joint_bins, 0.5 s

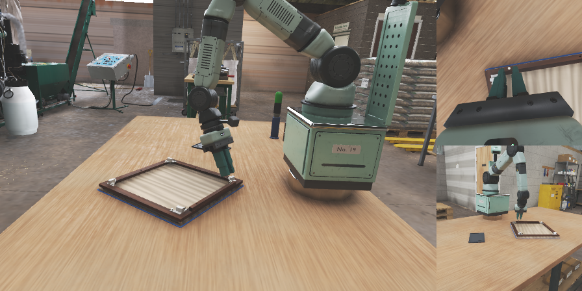R joints 3 51 7 122 21 29 18, 304 52 67, -35 26 -90, 59 81 0, 16. Camera 373 879 396, -4 -96 -29, -100 3 5

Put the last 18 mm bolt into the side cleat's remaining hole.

128 127 128 129 128 128 128 35
